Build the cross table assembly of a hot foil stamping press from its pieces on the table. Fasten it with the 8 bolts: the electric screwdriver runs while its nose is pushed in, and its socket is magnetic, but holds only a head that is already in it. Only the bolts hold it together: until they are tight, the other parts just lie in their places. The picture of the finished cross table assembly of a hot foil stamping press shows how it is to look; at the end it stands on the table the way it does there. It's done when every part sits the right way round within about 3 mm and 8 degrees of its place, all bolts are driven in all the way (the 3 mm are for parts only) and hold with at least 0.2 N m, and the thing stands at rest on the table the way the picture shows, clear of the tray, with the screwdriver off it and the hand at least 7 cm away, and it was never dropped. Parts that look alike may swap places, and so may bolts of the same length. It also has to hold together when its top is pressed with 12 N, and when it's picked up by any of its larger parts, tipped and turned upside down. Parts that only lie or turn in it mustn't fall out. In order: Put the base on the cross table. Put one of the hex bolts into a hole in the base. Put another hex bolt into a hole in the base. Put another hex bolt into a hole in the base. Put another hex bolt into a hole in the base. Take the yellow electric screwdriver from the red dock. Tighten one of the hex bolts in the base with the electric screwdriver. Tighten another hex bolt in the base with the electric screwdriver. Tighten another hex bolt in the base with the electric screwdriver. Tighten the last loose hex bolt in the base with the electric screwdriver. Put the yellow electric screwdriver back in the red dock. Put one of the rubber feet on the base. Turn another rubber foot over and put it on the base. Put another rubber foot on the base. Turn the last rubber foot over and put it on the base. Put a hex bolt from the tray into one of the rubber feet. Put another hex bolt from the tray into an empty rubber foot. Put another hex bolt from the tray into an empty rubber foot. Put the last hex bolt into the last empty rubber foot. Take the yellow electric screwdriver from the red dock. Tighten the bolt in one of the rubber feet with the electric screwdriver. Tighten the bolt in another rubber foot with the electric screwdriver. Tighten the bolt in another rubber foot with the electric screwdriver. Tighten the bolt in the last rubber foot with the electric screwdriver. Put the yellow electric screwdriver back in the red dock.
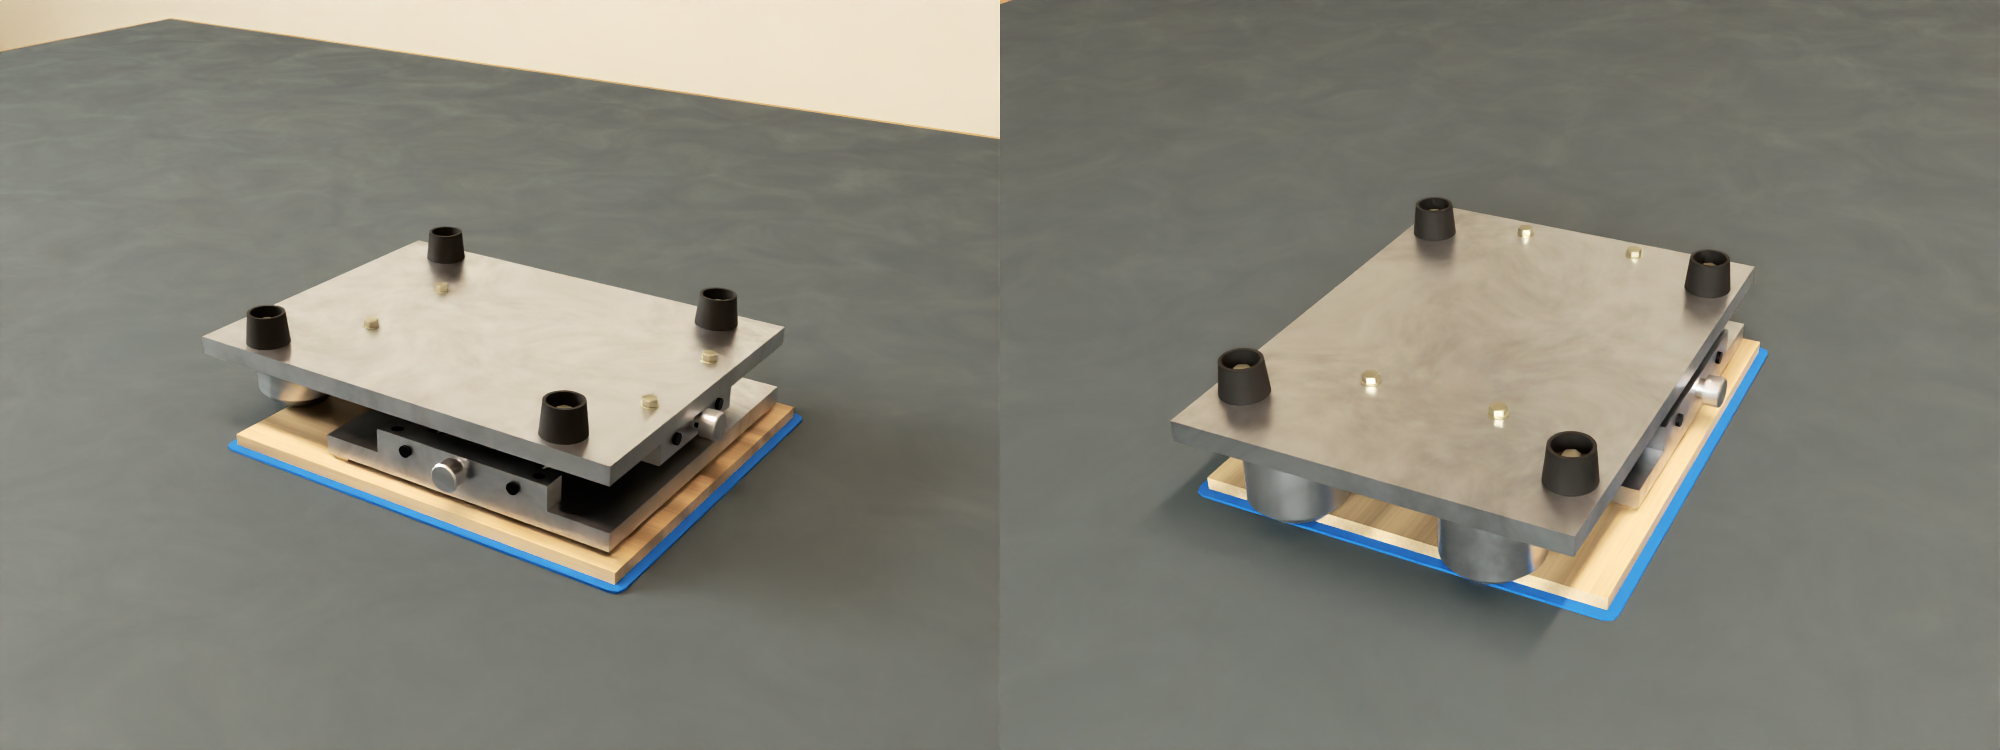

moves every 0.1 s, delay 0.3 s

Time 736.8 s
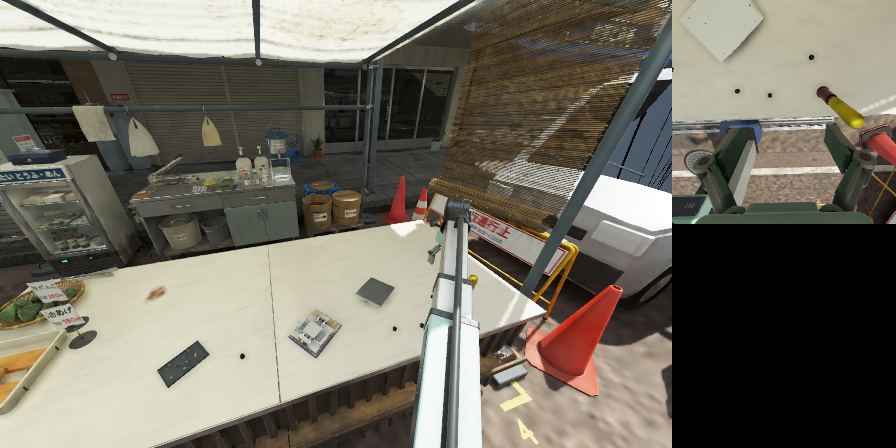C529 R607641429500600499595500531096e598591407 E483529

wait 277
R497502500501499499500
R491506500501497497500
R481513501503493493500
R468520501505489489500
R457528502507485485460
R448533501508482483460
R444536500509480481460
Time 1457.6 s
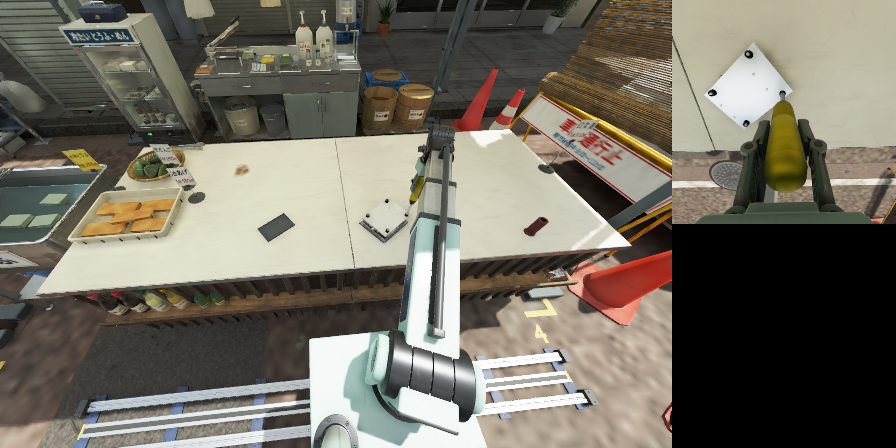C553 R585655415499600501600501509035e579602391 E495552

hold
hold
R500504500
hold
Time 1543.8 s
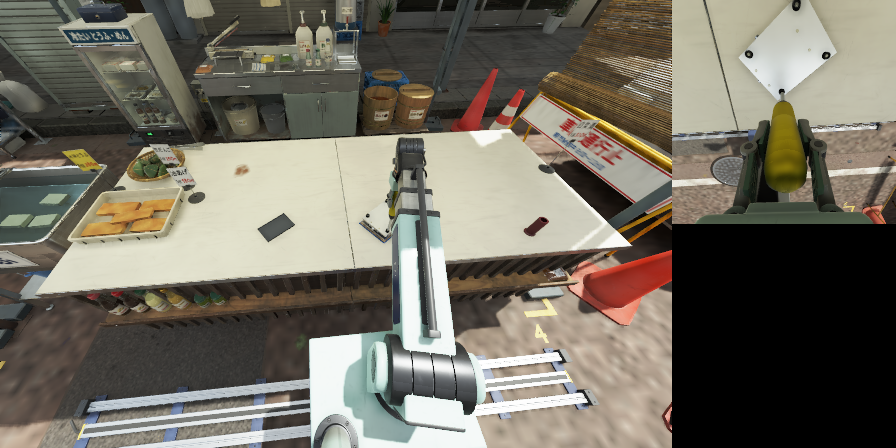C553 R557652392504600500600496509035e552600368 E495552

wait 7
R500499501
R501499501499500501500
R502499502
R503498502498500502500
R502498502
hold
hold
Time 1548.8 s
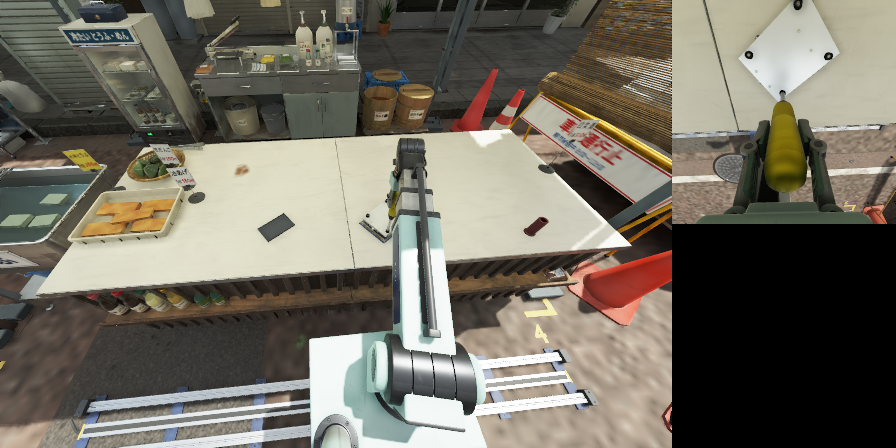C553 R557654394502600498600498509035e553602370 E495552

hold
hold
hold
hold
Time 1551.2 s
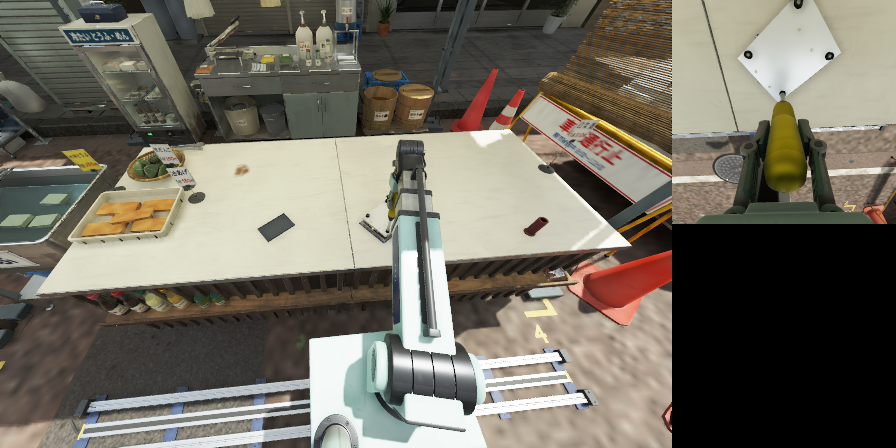C553 R557655394503600498600498509035e553603370 E495552

hold
hold
hold
R500504500
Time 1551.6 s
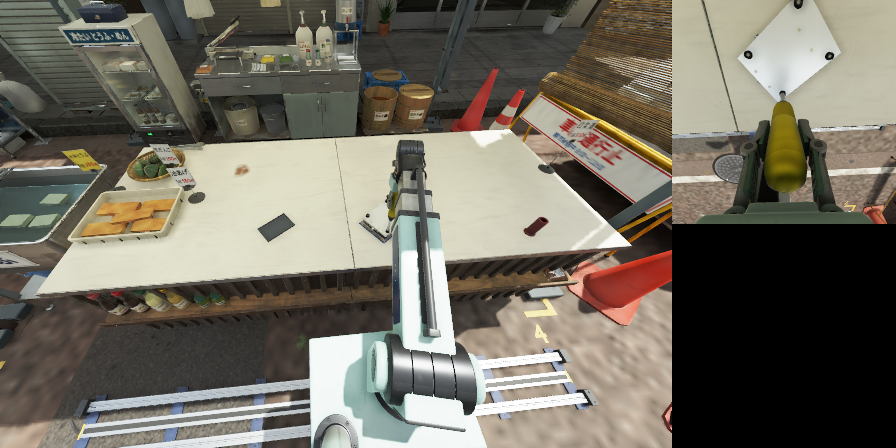C553 R557655394503600498600498509035e553603370 E495552

hold
hold
hold
hold
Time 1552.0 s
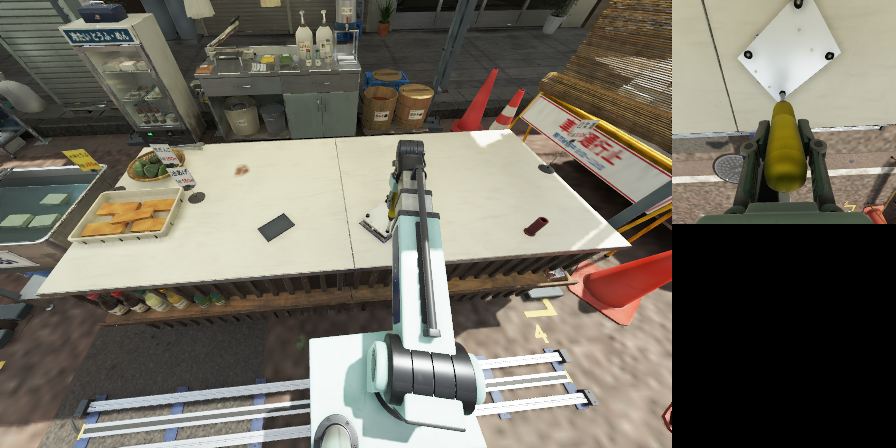C553 R557655393503600498600498509035e553603370 E495552

hold
hold
hold
hold
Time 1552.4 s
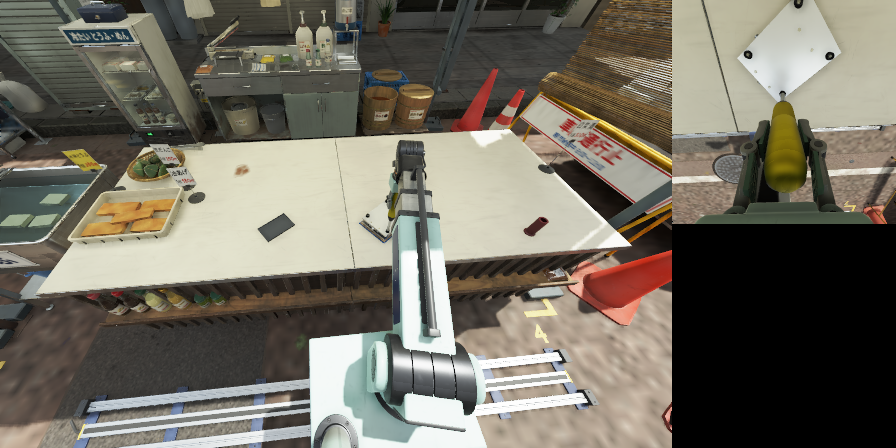C553 R557655393503600498600498509035e553603370 E495552

R500504500
hold
hold
hold
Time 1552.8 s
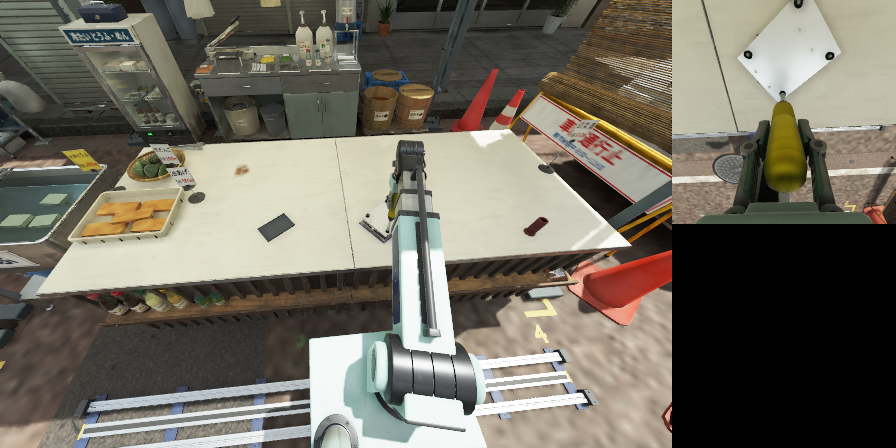C553 R557655393503600498600498509035e553603370 E495552

hold
hold
hold
hold
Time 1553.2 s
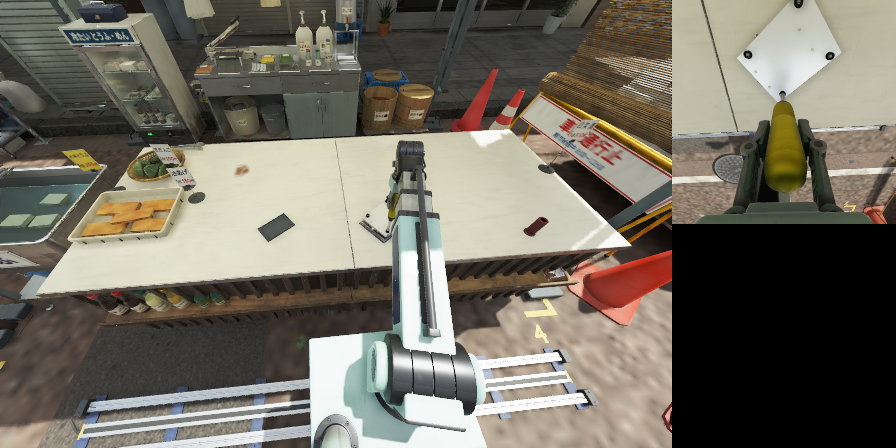C553 R557655393503600498600498509035e553603370 E495552

hold
hold
hold
hold
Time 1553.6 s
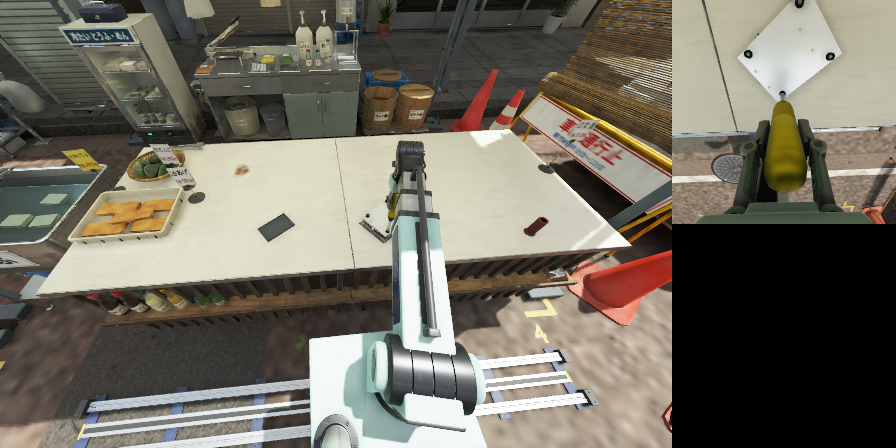C553 R557656393503600498600498509035e553603370 E495552

hold
hold
hold
hold
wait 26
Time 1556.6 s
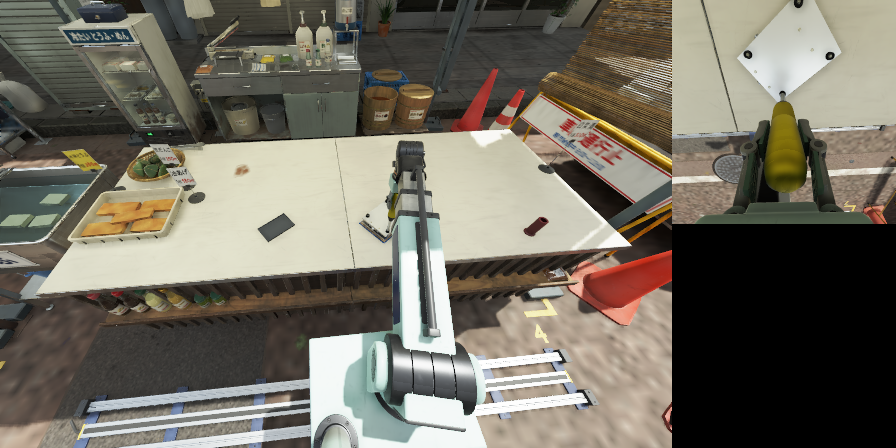C553 R557655393503600498600498509035e553603370 E495552

hold
hold
hold
hold
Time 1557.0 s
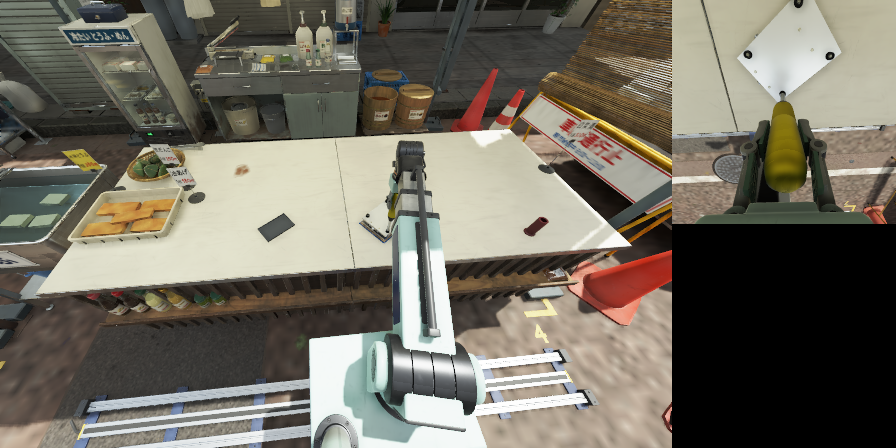C553 R557655393503600498600498509035e553603370 E495552

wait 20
R501500500
R501496500
R506488500
R514480500500501500500
R528473501500502499500
R544470501500503498500
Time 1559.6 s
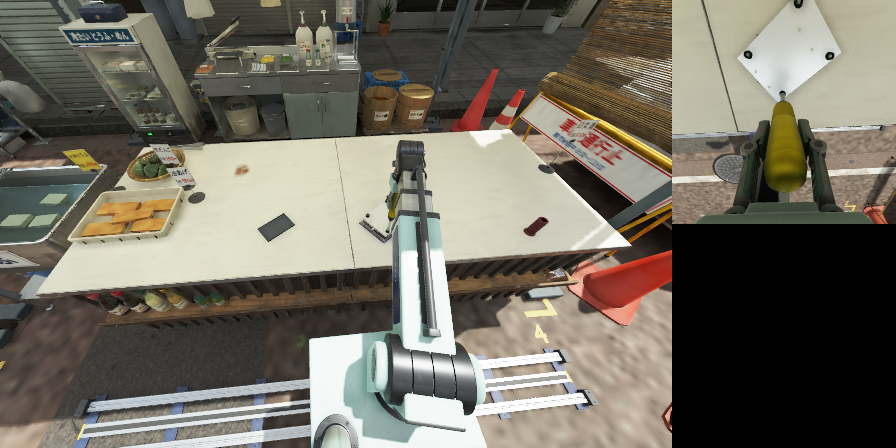C553 R558655393502600498600498509035e554602370 E495552

R554473502500503499500
R562477502500504500500
R567481502501504499500
R568484502501504499500
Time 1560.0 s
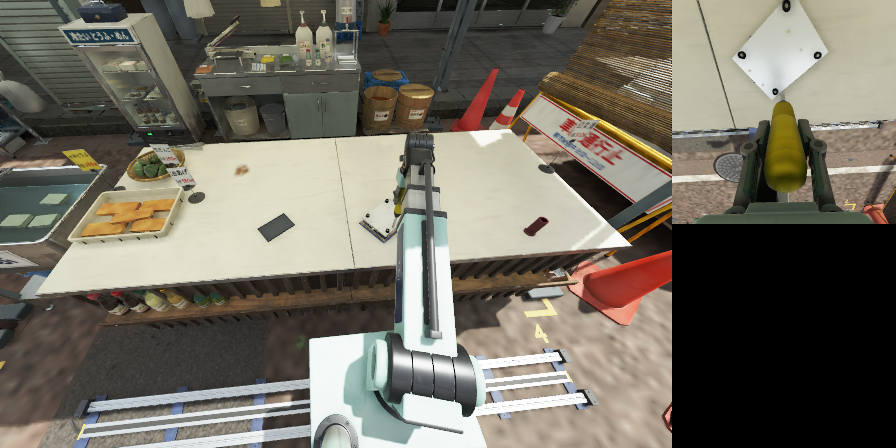C553 R569646394502600498600498507035e563595371 E495552

R569487502501504499500
R570488502500504500500
R571490502500504500500
R572491502500504499500
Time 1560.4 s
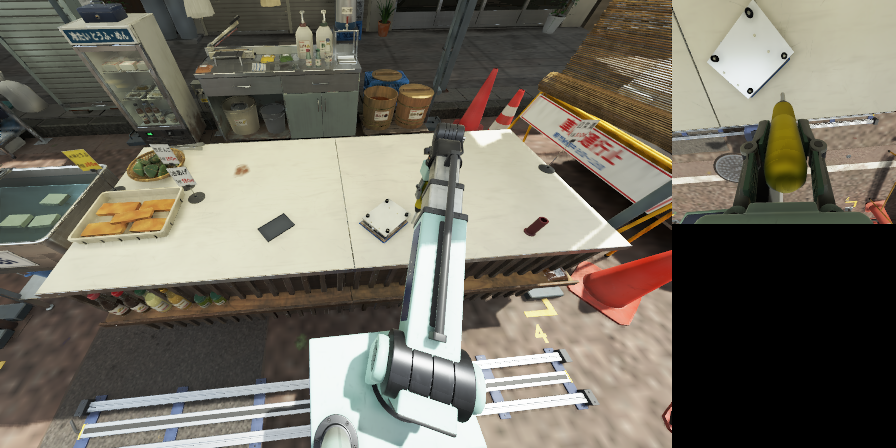C553 R590641394502600499600498502035e581591372 E495552

R571492502500504499500
R571492501500504499500
R571492501501505499500
R571492500501504499500
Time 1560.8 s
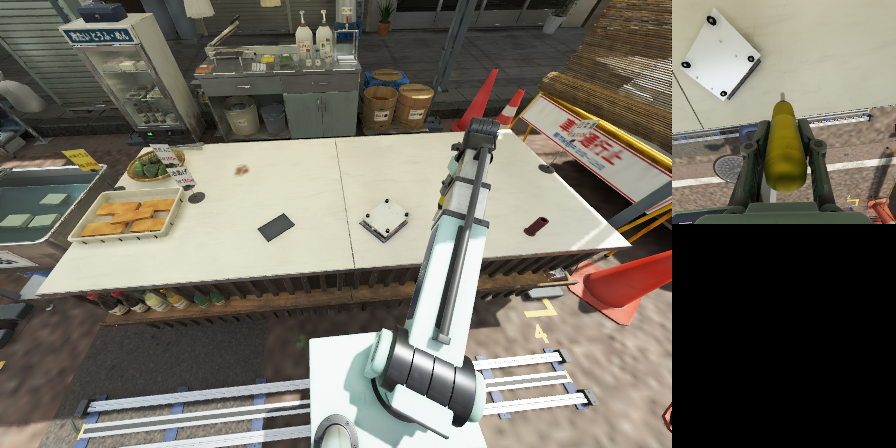C553 R612638395502600498600498498035e600588374 E495552

R571492500501504500500
R572492501500504500500
R572493502500504500500
R572493502500505499500
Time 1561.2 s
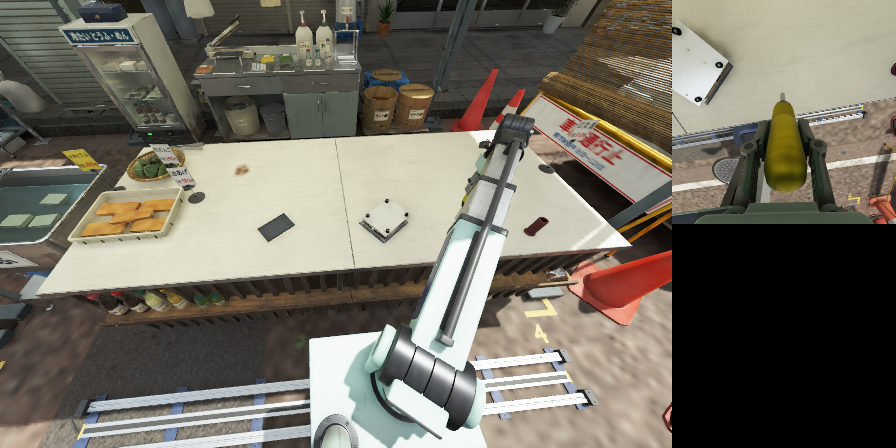C553 R632637395503600499600497494035e620586375 E495552

R571493502500504499500
R571493501500504499500
R570494501500504499500
R568495501501504500500
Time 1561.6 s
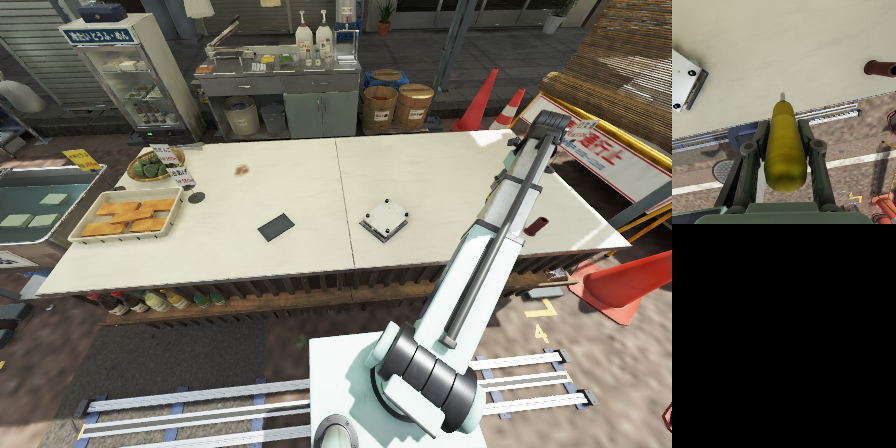C553 R657635395502600499599497488035e640584377 E495552

R568496502501504500500
R570498502501504500500
R572498502500504499500
R572499501500504499500
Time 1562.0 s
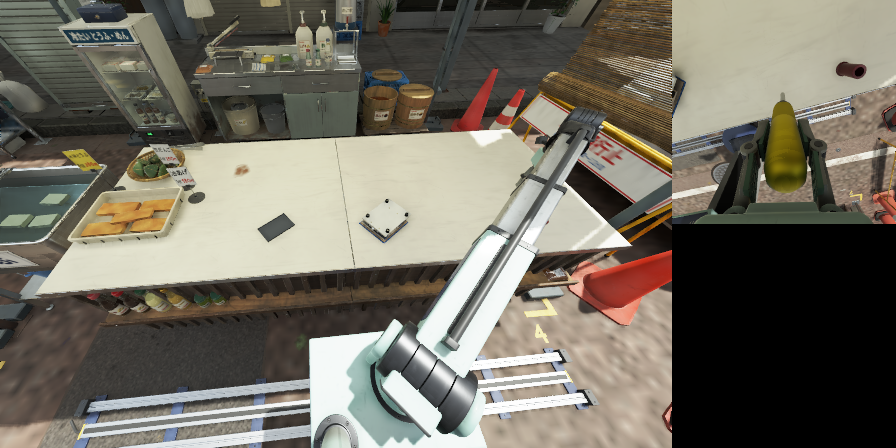C553 R679633396502600499599498484035e661582378 E495552

R572499499500505499500
R571500499501505500500
R567505499501504500500
R561510501500504500500
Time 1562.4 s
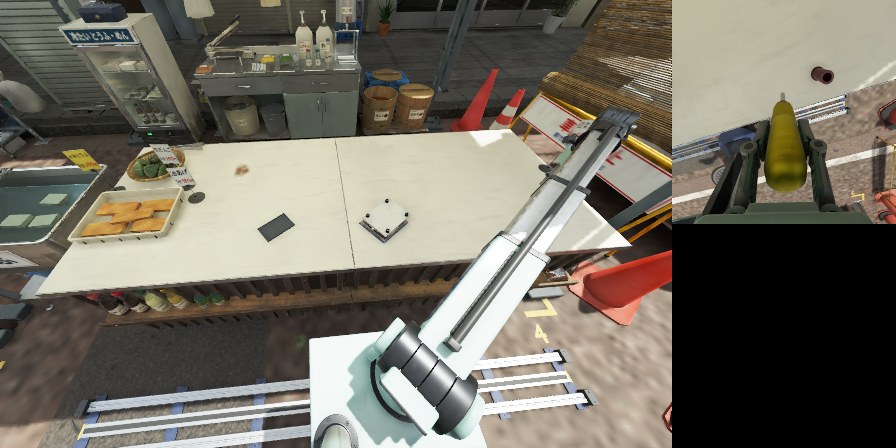C553 R701633396503600499598497480035e682582380 E495552

R547514502
R532514502500502499500
R517510501
hold
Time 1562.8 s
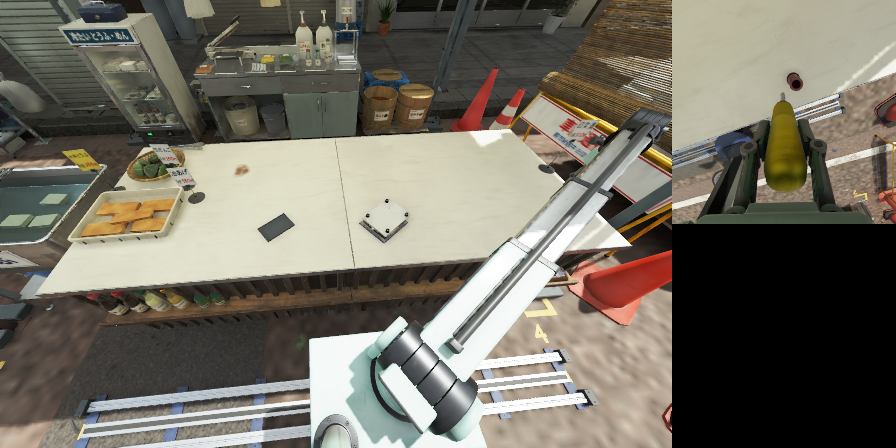C553 R719635396502600500597498476035e701584381 E495552

hold
hold
hold
hold
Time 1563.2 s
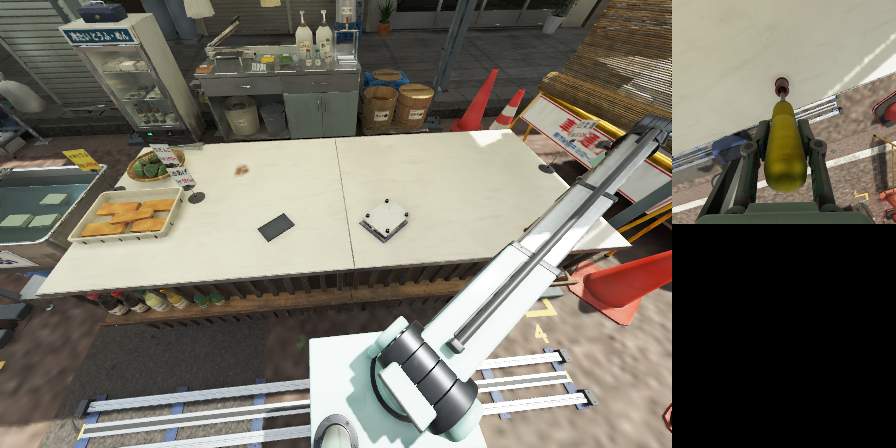C553 R725639396503600500597497475035e704587381 E495552

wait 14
R500500500
R500502501
R501507501
R501516502
R500524502
R500532501
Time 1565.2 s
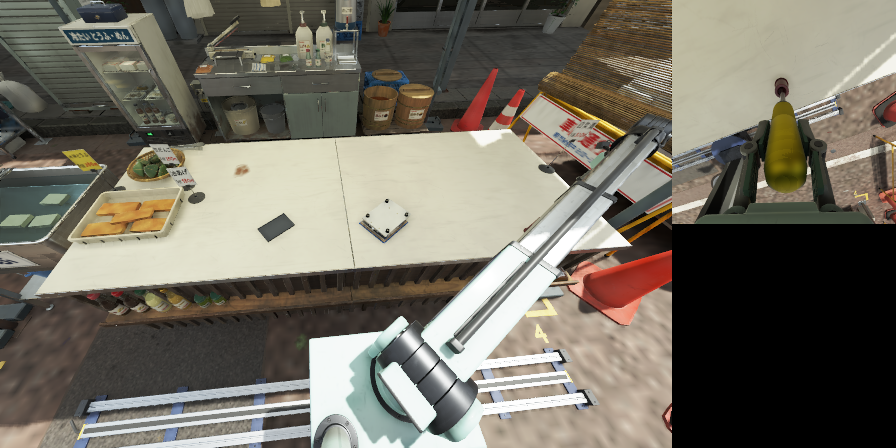C553 R726639397503600500597497475035e704587381 E495552

R499535500
R499536500
R499533500
R499527501
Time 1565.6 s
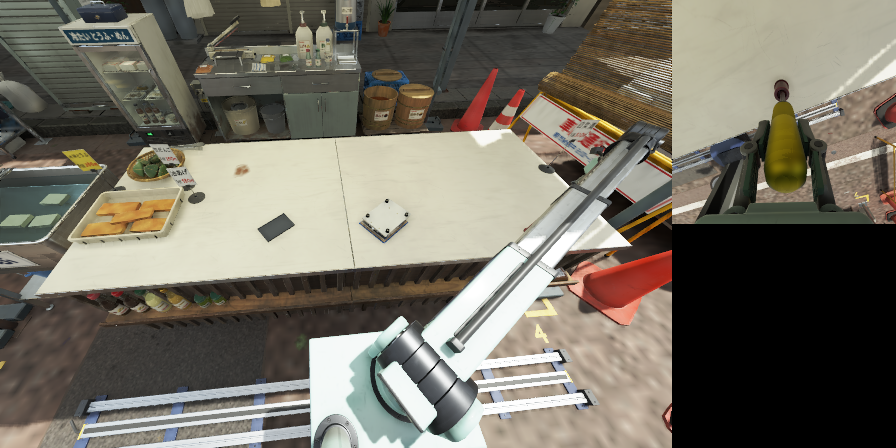C553 R726649397503600500597497475035e705596382 E495552

R499520500
R499514501
R499508501
hold
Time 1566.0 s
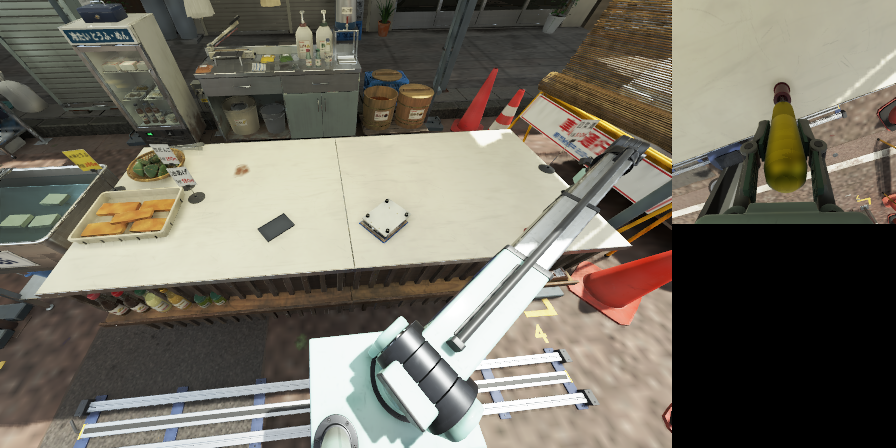C553 R726658397503600500597497475035e704604382 E495552

hold
hold
hold
hold
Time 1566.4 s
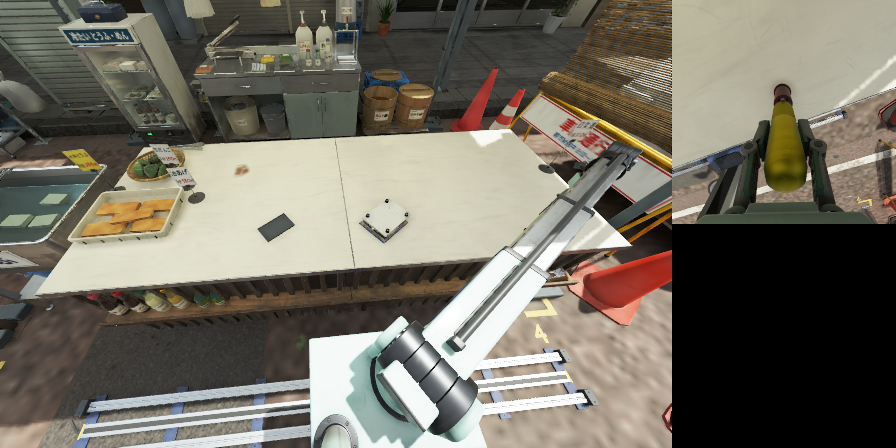C553 R725661398503600500597497475035e704607382 E495552

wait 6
R500499499
R500501499
R500503498
R501504499
R500505499
R500505500
R500505500
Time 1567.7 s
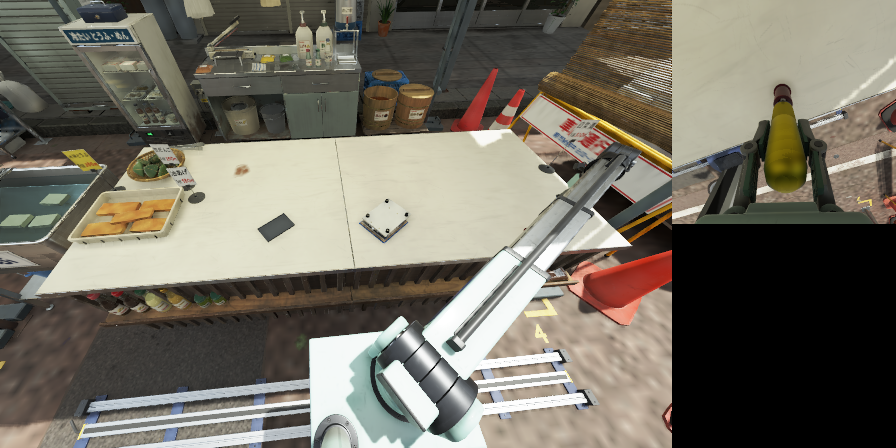C553 R726663397503600500597497475035e704608382 E495552

R500504500
R500503500
R500503499500500500515
R500502500500500500510
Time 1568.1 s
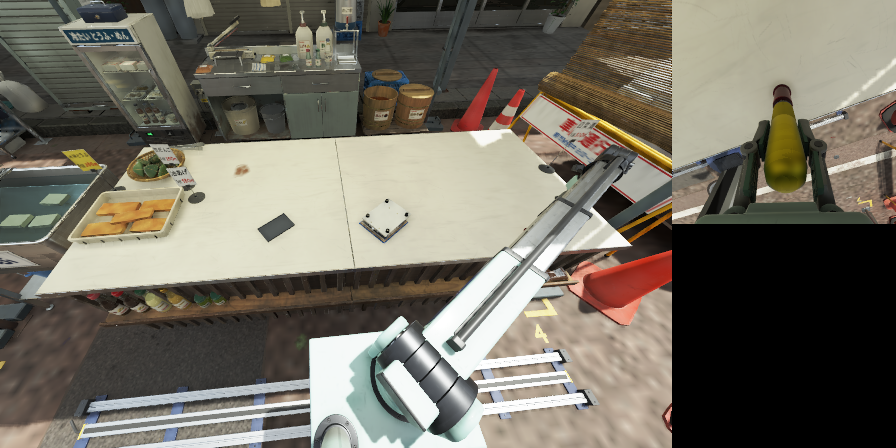C553 R726664397503600500597497475035e704609382 E495552

hold
R500501500
R500500500500500500519
hold
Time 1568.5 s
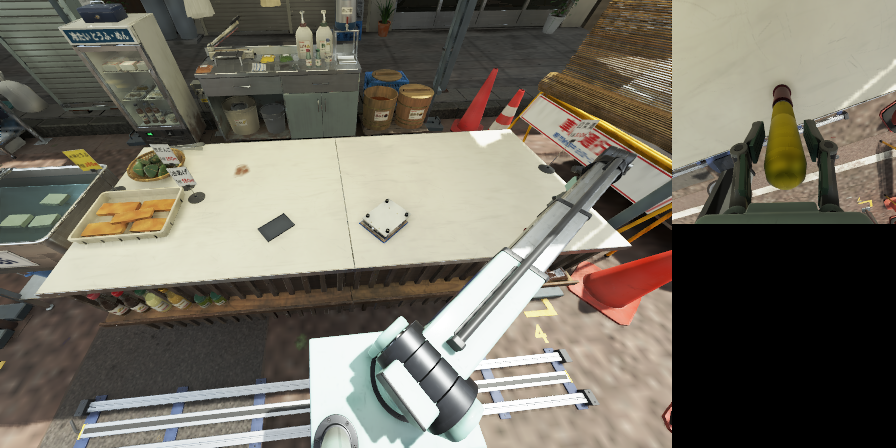C553 R726665397503600500597497475046e705610382 E495552

hold
hold
hold
hold
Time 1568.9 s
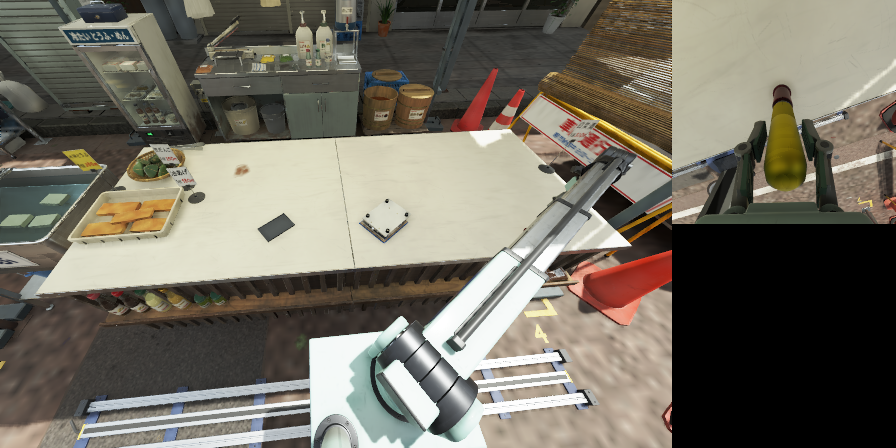C553 R726665397503600500597497475066e705610382 E495552

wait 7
R499500498
R498498494
R496496487
R494494478
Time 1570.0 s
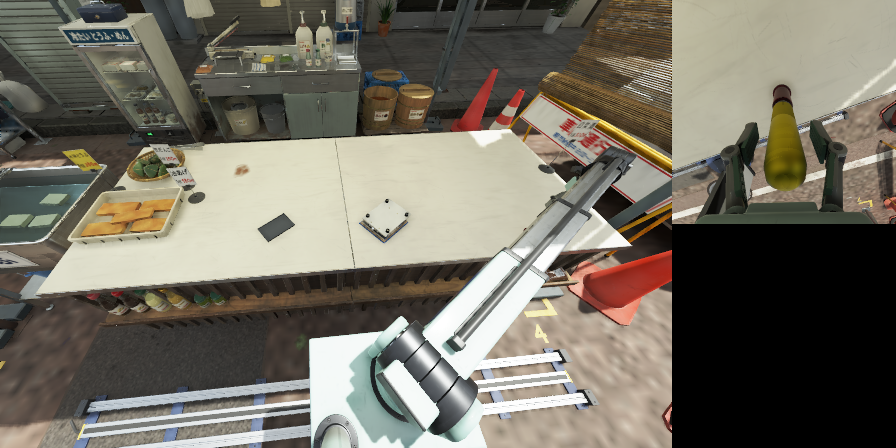C553 R726665397503600500597497475066e704610382 E495552

R492492471
R491490467
R492490469
R494491475
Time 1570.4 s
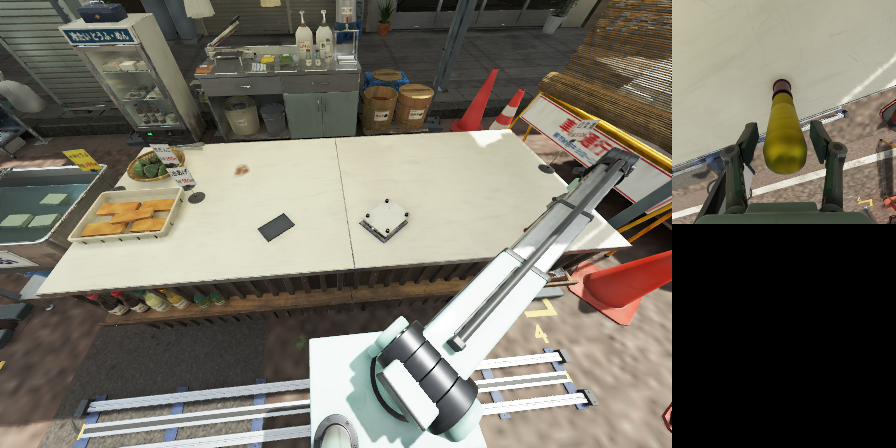C553 R724664392503600500597497475066e703609376 E495552

R496494484
R498497491
R499499496
hold
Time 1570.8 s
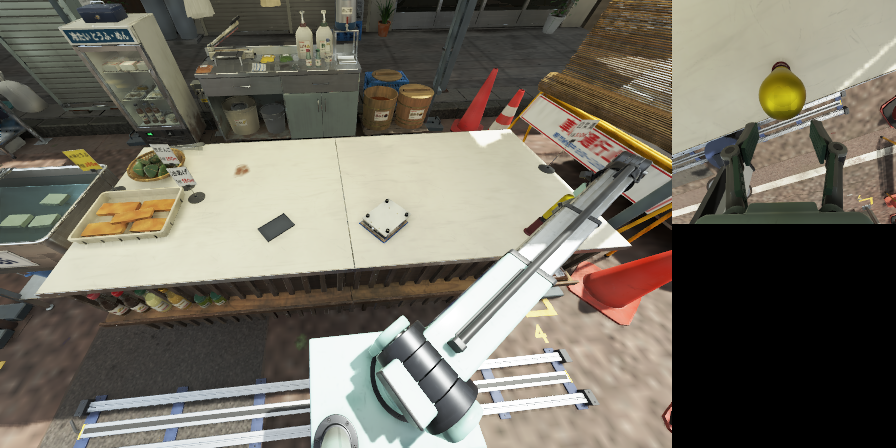C553 R722661383503600500597497475066e700606369 E495552

hold
hold
hold
hold
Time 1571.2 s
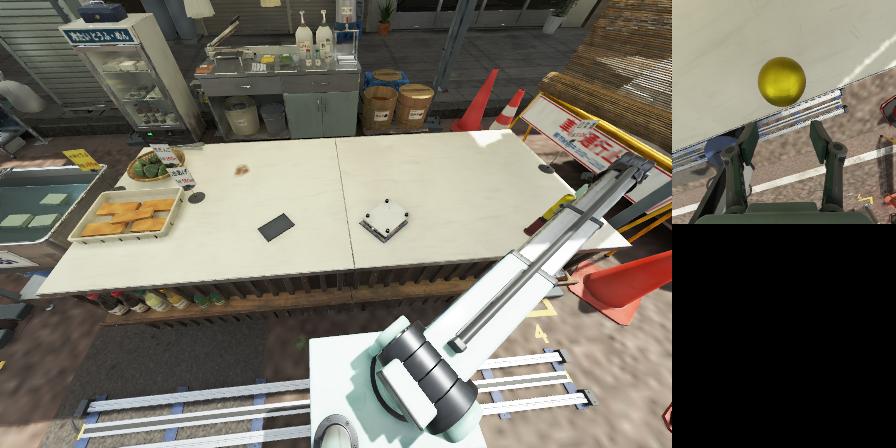C553 R722660382503600500597497475066e700606368 E495552

hold
hold
hold
hold
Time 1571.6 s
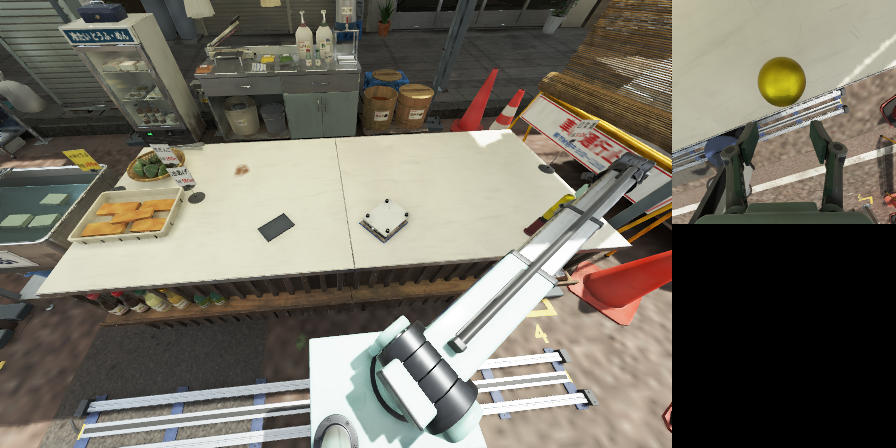C553 R722660382503600500597497475066e700606368 E495552

hold
hold
hold
hold
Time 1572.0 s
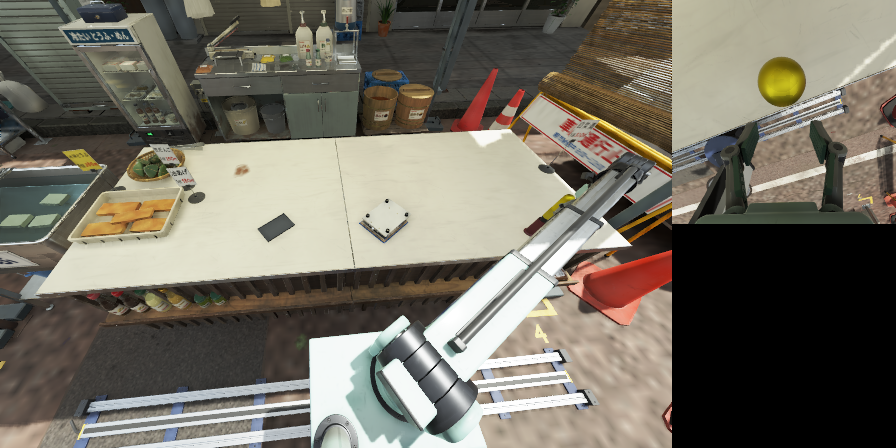C553 R722660382503600500597497475066e700606368 E495552

done
